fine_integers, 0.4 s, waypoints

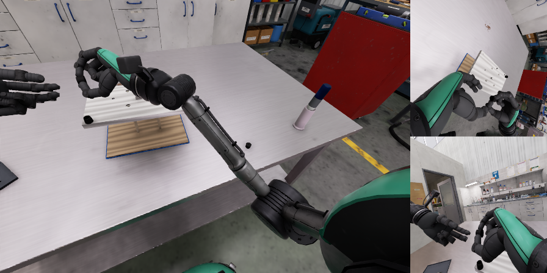R 560 61 273, 23 87 -44, 87 2 50, 5, tips 17 33 106, 18 61 107, 6 44 63, -11 42 57, -22 42 52. L 556 118 280, -14 -98 -12, -58 -2 82, 43, tips 15 -18 125, 24 -76 125, 6 -75 125, -10 -40 66, -21 -39 59. Base. Head -24 39. Camera 152 -35 492, 59 -32 -74, -40 -91 7
55992,6134,27345,-13950,-19425,-13910,501,1740,3267,10586,1805,6085,10726,609,4449,6331,-1055,4207,5677,-2157,4152,5182,55574,11754,28005,15846,-6203,3456,4270,1460,-1795,12465,2366,-7586,12518,610,-7544,12501,-1015,-4042,6591,-2136,-3890,5912,0,0,0,-4234,6811

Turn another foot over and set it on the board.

56129,6591,27295,-14005,-19286,-14121,0,1776,3510,10459,1903,5733,10595,608,4437,6386,-1073,4231,5655,-2105,4067,5251,55781,9064,28100,15325,-4171,4057,4272,1465,-1811,12419,2362,-7549,12512,608,-7549,12498,-1016,-4075,6561,-2132,-3910,5849,0,2,1,-4232,6810
